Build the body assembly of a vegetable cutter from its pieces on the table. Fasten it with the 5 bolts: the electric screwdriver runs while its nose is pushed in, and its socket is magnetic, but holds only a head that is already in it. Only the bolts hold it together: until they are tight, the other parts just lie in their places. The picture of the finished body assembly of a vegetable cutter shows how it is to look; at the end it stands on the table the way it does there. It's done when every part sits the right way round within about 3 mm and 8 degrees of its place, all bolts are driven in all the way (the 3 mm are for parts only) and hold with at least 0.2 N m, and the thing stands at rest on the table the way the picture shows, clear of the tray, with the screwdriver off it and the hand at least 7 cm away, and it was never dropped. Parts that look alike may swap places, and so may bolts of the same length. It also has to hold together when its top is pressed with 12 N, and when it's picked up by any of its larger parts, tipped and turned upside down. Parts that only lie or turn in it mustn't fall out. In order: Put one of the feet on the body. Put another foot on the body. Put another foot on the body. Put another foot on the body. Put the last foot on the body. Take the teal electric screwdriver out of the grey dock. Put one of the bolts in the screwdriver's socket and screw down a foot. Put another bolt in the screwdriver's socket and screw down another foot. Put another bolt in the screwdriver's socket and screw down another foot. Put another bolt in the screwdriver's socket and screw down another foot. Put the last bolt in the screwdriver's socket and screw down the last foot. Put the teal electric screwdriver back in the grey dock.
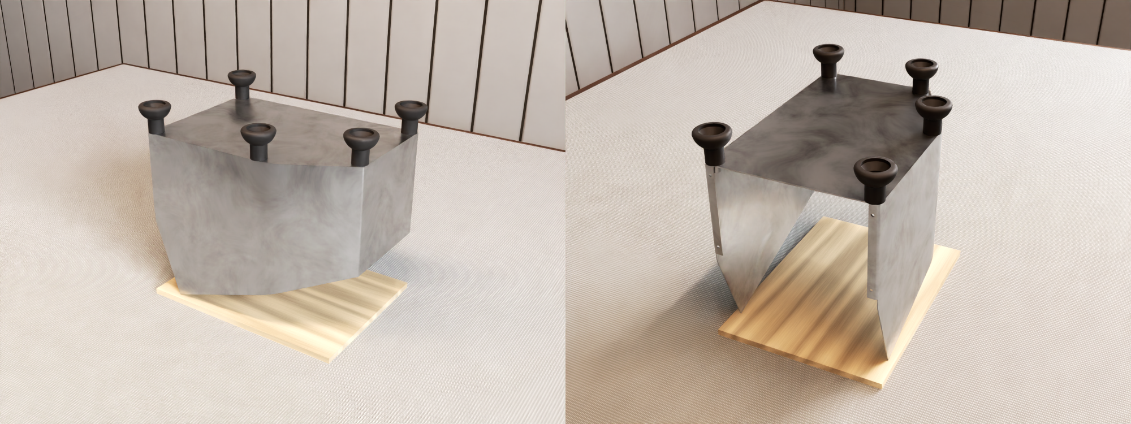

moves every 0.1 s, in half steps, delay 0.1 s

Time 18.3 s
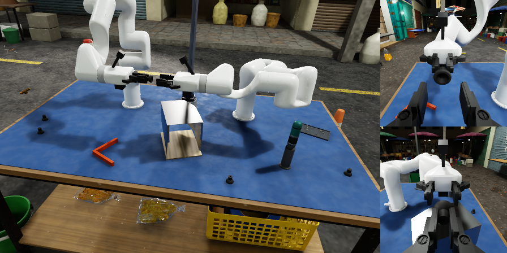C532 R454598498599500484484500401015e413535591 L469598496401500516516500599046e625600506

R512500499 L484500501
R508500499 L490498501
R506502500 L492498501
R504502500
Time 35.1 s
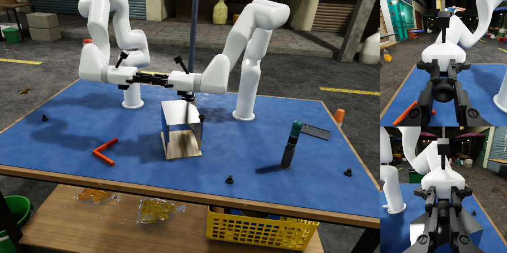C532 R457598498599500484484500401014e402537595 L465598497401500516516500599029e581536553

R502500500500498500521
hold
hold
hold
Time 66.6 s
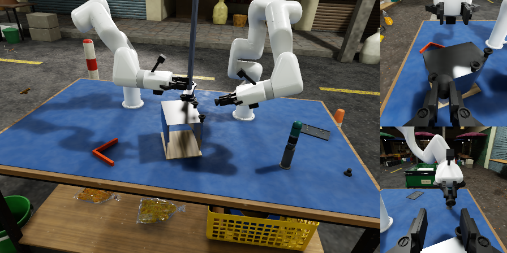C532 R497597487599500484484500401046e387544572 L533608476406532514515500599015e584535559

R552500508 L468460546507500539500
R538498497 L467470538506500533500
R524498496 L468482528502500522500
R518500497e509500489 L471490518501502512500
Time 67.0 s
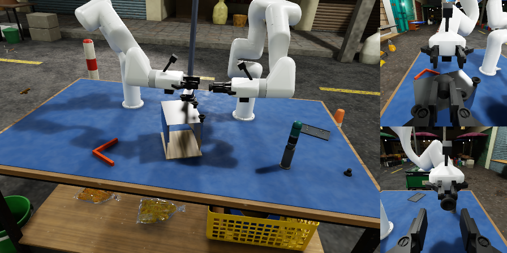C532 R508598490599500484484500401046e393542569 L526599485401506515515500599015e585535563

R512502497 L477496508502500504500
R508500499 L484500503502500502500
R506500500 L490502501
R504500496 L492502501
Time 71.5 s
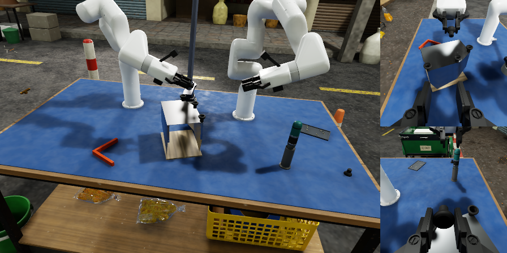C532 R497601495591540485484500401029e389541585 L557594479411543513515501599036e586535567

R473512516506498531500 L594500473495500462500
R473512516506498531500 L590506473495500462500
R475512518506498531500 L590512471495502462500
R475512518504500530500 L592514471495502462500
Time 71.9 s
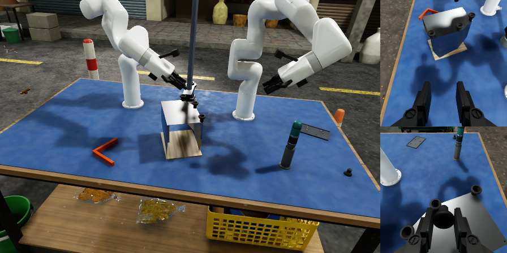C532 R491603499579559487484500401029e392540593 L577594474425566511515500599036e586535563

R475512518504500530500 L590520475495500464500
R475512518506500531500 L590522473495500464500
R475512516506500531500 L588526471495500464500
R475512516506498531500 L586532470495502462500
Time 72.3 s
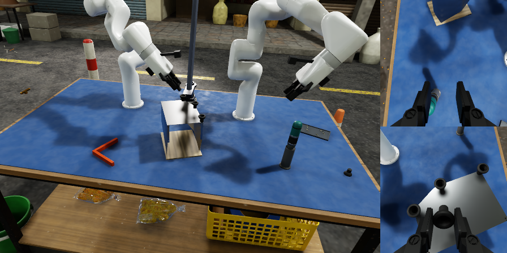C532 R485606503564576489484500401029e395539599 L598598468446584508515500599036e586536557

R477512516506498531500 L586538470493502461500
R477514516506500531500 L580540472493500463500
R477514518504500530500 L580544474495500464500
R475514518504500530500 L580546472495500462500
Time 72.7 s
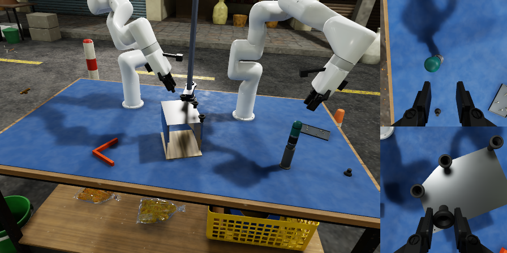C532 R480609507545589493484500401029e398538601 L617605461471596504515500599036e586536553

R477516516506500531500 L582550472495500464500
R479516516506500531500 L582556474494500469500
R481518517506500531500 L580564476496500480500
R483520513506500531500 L576566476
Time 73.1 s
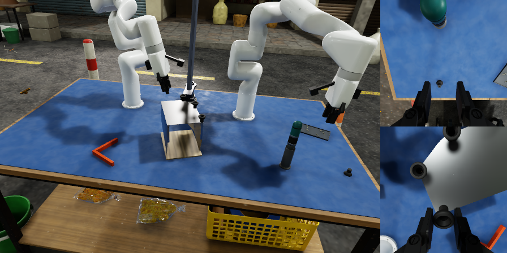C532 R474612510523597496484500401029e402538601 L635616456495600501515500599036e587537547

R485522511504498528500 L576570476498500496500
R489526509504498524500 L576574478
R494524506503500514500 L568576481
R498522504502500506500 L561576485e521538437
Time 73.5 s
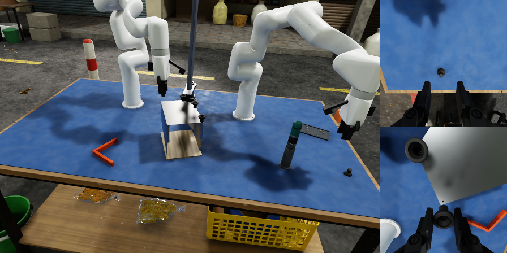C532 R471617513503600499485500401029e407536598 L652631450500600501515499599036e590543533

R500516500 L557584484
R500514502 L551586484
R500508500 L541582489
R500506500 L525576492
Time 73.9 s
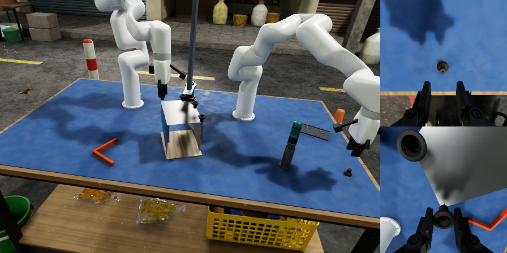C532 R470621513500600500485500401029e408536597 L665648447500600501515499599036e596552520

R500504500 L512562495
R500504500 L504544500
L500522498
hold
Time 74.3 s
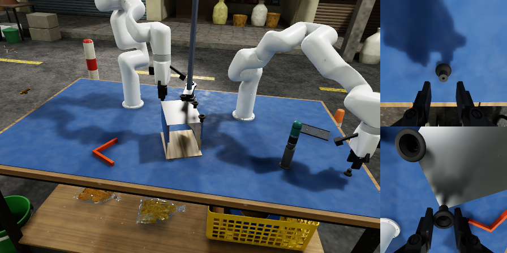C532 R470622513500600500485500401029e409536597 L669661446500600500515500599036e599558515

hold
L498500500
hold
hold
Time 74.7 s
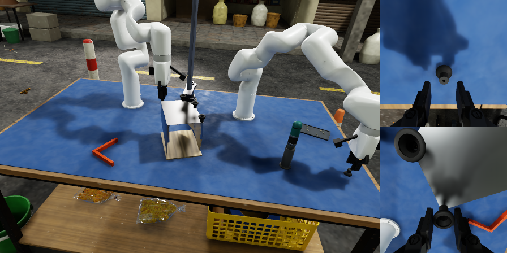C532 R470622513500600500485500401029e409536597 L669662446500600500515500599036e599558514

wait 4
R500502500 L500504500
R500504500 L500510502
R498506500 L498516504
L498518502
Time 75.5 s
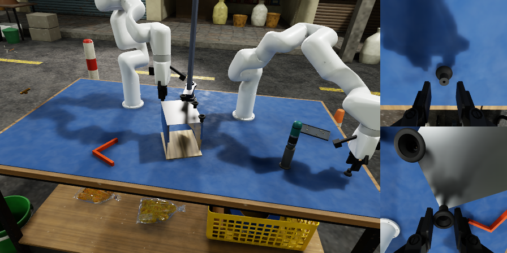C532 R470623513500600500485500401029e409536597 L669663446500600500515500599036e600559514

R500504498 L498518500
R502504498 L498516500
R500504500 L500510500
R500502500 L500508500
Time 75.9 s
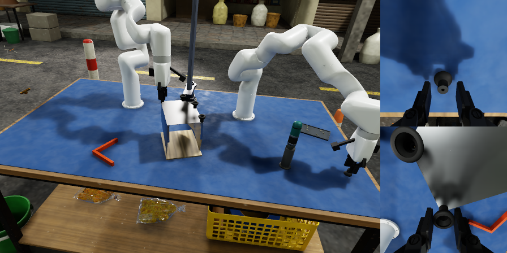C532 R470624513500600500485500401029e409536596 L668667446500600500515500599036e600560513

L500506502
R500500498 L498504500
L500502500
L500502500
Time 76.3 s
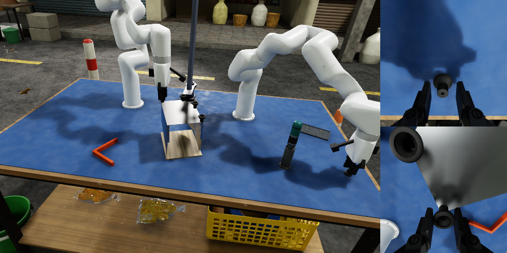C532 R470624513500600500485500401029e409536596 L668668447500600500515500599036e600560513

R500500500
hold
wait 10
R500500500500500500517 L500500500500500500464
hold
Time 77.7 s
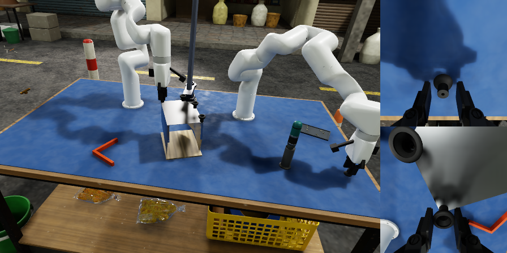C532 R470624513500600500485500401029e409536596 L668669447500600500515500599036e600560513

hold
hold
hold
hold
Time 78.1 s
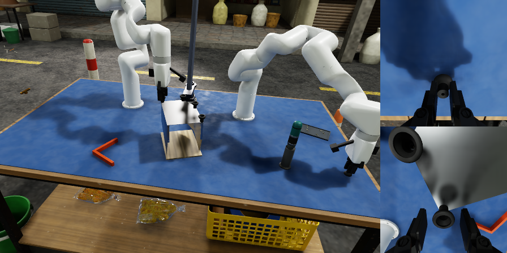C532 R470624513500600500485500401046e409536596 L668669446500600500515500599015e600560513

hold
hold
R500498500 L500496500
R500488500 L500482500
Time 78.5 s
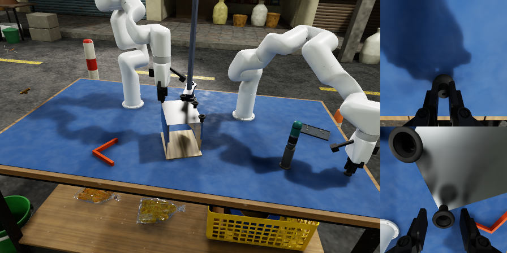C532 R470624513500600500485500401046e409536596 L668669447500600500515500599014e600560513

R500478500500500498500 L500464500
R504468498499500492500 L494440502502500504500
R506466496497500484500 L482418505503500510500
R511468491496500476500 L465404507503500518500e490470529
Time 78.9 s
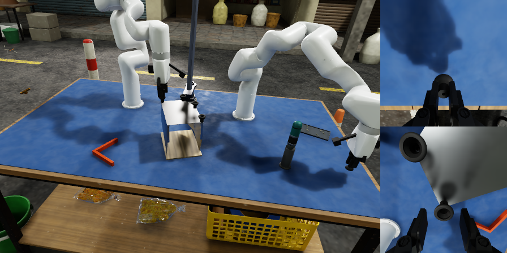C532 R471619513504600499485500401046e408536598 L667659447498600500515500599014e599557515

R513476491496500474500 L449404512504500526500
R517480489496500472500 L439412513506500531500
R519480485496502470500 L437412515506500531500
R519482485496500470500 L430418519506502531500
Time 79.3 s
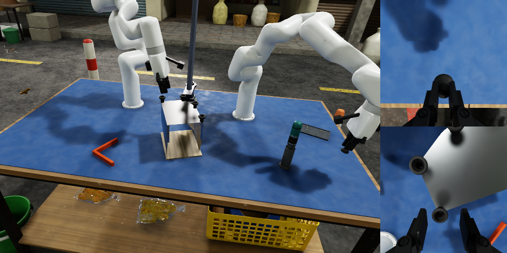C532 R474613510524597496484500401046e403537601 L656639450480598503515500599014e598551522

R521484486494500469500e474506500 L422422522506502531500
R519482481494500469500 L420430522506500531500
R521484484496500470500 L416434524506500531500
R521484484496500468500 L412434527506500533500
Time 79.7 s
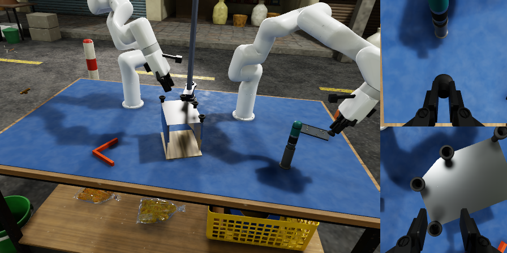C532 R479610507546589493485500401046e398539602 L639623454460591506516500599014e597547529

R521484484494500469500 L410436527506500531500
R521486482494500469500 L406442529506500531500
R525486484494500469500 L404444527506500531500
R523486482496502470500 L402450529506500533500
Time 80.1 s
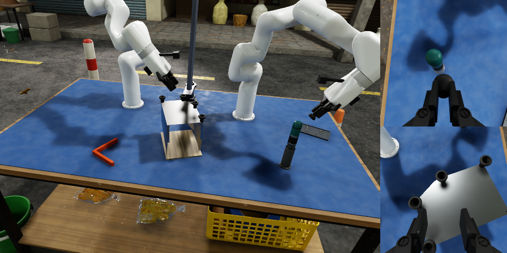C532 R483606503565576490485500401046e394539600 L620609460441581509515500599014e594542536

R523488484496500470500 L401454531504502530500
R523488482494500469500 L399458531504500530500
R525488484494500469500 L398462528506500531500
R525486484494500469500 L400470529506500531500
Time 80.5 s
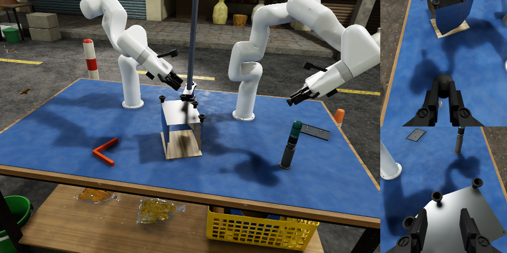C532 R489603499580559488485500401046e391540594 L599600467426566511515500599014e590539545

R523486482494502469500e475512458 L396474528506500531500
R523486484496502470500 L398480528504500530500
R523490484496500470500 L393484532504500530500
R525490484494500469500 L395490532504500530500
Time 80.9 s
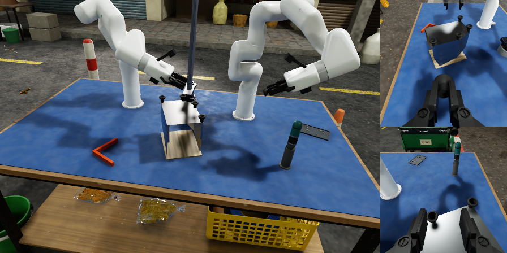C532 R494601495591539486484501401046e386542586 L576595473413547514516500599014e587536553

R525490484494502469500 L395496532506500531500
R525492486496500470500 L393504532506500531500
R525492488496500472500 L400506529504498530500
R527492486494502469500 L398510528504498530500
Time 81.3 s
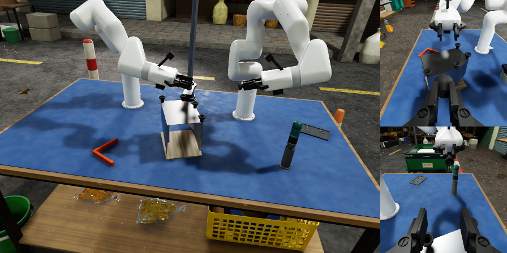C532 R500599492597517485485501401046e383545575 L553594480405526516516500599014e584535561

R529492490494500471500 L402512529504498530500
R531496492497500484500e503514458 L408512527504498528500
R533498492499502492500 L410512523504500524500
R528500498 L431508515503498514500
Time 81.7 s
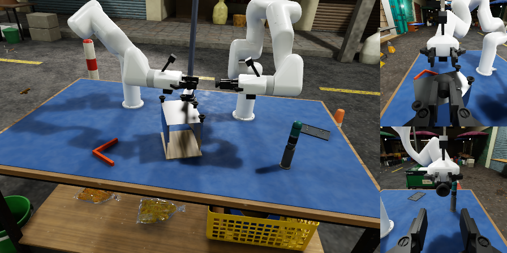C532 R507598490599500485485500401046e383549565 L531596486401505516516500599014e583535563

R518502497 L453506509502498506500
R514500497 L472502502
R510500499 L480502500
R506498498 L488500499
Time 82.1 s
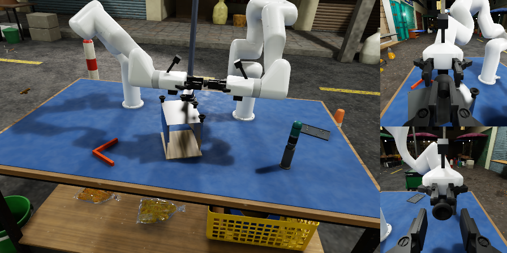C532 R511598489599500484484500401046e386549562 L522597488401500516516500599014e582535563

R504500498 L492500499
R506500500 L496500502
L496502502
hold
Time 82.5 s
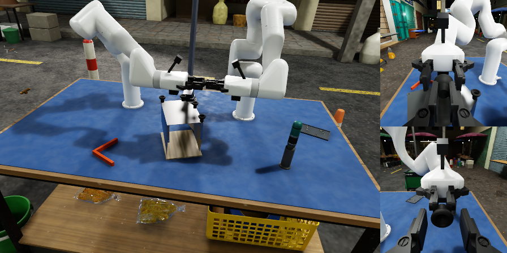C532 R512598489599500484484500401046e387548561 L520598488401500515515500599014e582535564

hold
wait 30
R502500500500500500460
R502500500500500500460
R500500500500500500460
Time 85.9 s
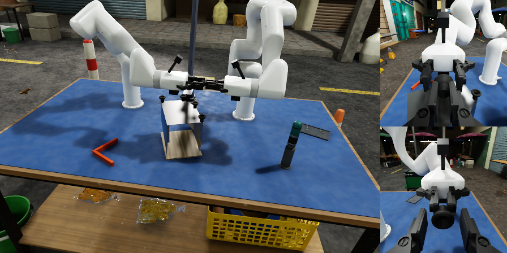C532 R512598489599500484484500401046e387548561 L520598488401500515515500599014e581535564

R498500498500500500460
hold
hold
hold
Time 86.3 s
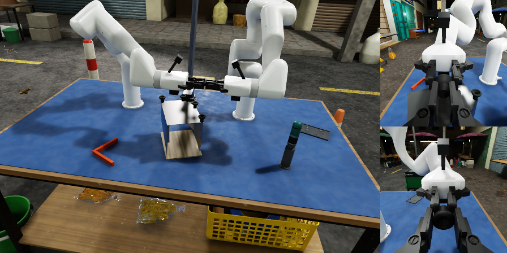C532 R512598489599500484484500401030e387548561 L520598488401500515515500599014e581535564

hold
L500500502500500500522
hold
hold
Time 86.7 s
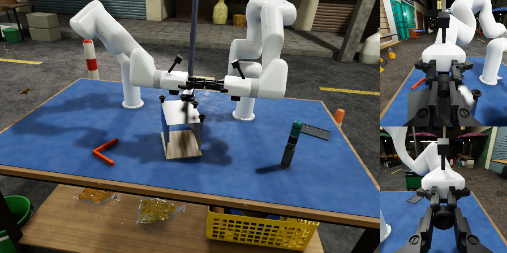C532 R512598489599500484484500401029e387548561 L520598488401500515515500599015e581535564

hold
hold
hold
R496500502 L504500498500500500526
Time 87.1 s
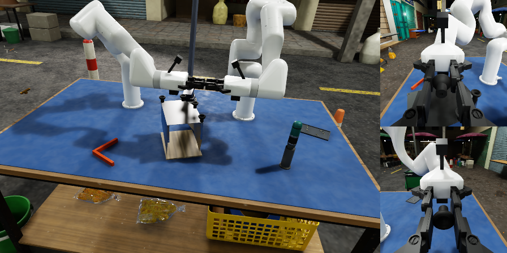C532 R512598489599500484484500401029e387548561 L520598488401500515515500599037e581535564

R482500503 L518498495
R468500504502500506500 L536500495
R460504505503498518500 L561504495500496496500
R459508511504498528500 L579510496501492490500
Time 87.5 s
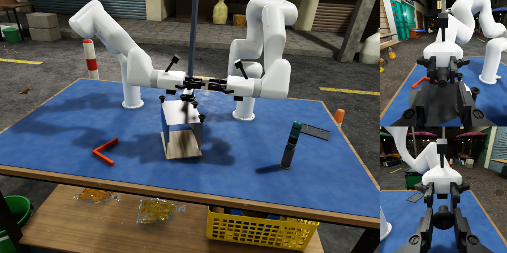C532 R508598489599502483483500401029e385548564 L524598488401500515515500599042e582535563

R457510509505500535500 L596516499503488484500
R459514509507500537500 L600524505503486482500
R462516505505498536500 L600528507503482482500
R462518503505498536500 L602530510503480482500
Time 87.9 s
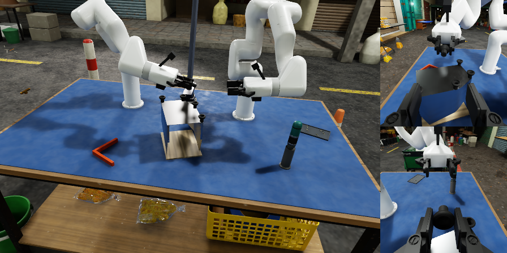C532 R499600491595525484484500401029e386544577 L543601488401510506506497600063e583535567

R462516499505500536500 L595532511503482484500
R462516495505500536500 L598534507503482484500
R465516485505500536500 L598534503503480486500
R470516478507500537500 L598534497501480486500
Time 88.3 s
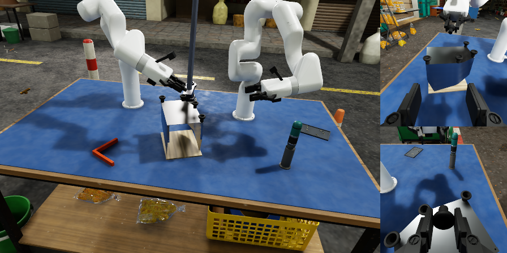C532 R490603491585551486484500401029e391540586 L565608490403521491490495599063e584535571

R474516470507498537500 L599534493501480488500
R478514466505498536500 L597534487501478490500
R485512465505500536500 L596534481501478490500
R489510463505500536500 L596534475501476492500
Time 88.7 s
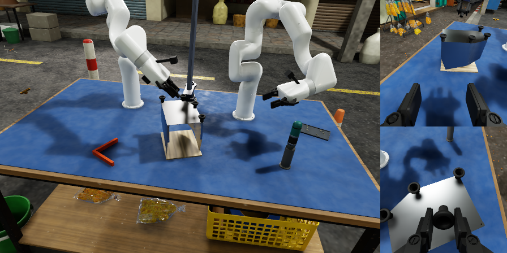C532 R484607485568572489484500401029e403537586 L587616488407529476474496596063e586535566

R489512463507500537500 L595532465500476494500
R489510459505500536500 L591532457500476494500
R493512459505500536500 L584530446498476496500
R495512458505500536500 L571530437496474498500
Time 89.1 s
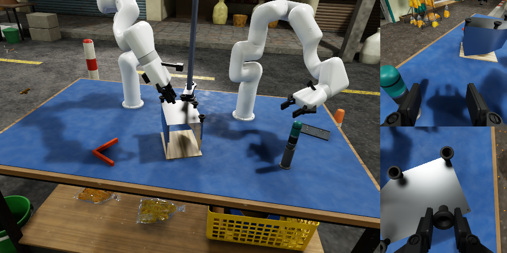C532 R482609477546589493484500401029e418536580 L607623481415534461457497590063e592537555

R497516460505500536500 L537526433496478498500
R497520462505500536500 L505518434498482498500
R496524468505500536500 L470510442498490500500
R500530474505500535500e573536465 L454504450498494500500
